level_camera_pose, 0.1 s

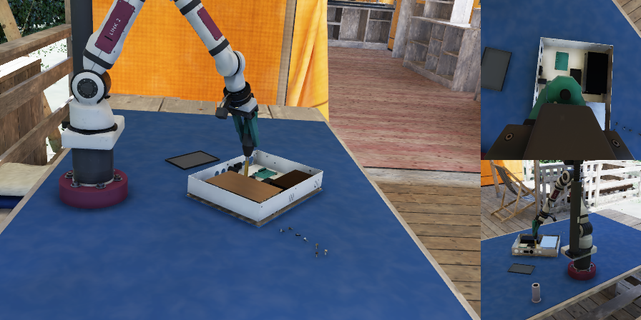R 56 414 1261, 27 90 35, 80 0 -61, 34. Camera 557, 3 35 94, 100 -8 0
R514604565527590535580500439034

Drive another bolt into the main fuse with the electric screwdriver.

R514602565527590535579499439000
